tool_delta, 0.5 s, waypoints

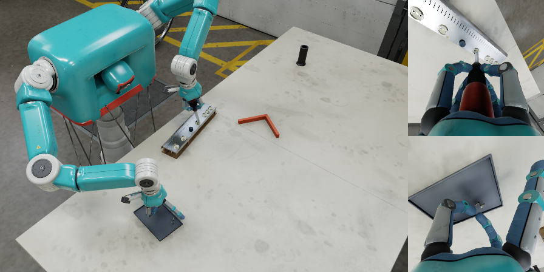R -153 1068 746, 6 99 12, 45 -14 88, 4, tips 0 -9 111, 97 0 108, 0 9 111, -96 0 108. L -36 928 1121, 13 96 23, -78 -4 62, 22, tips 0 19 121, 18 0 122, 0 -17 121, -18 0 121. Base. Camera 1091, 0 70 71, 100 0 0

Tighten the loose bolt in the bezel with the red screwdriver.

R500500501500500500501t500500500i500500500m500501501r500500500 L475504501504531500485t501478486i468502477m504528481r531502477 B500500500
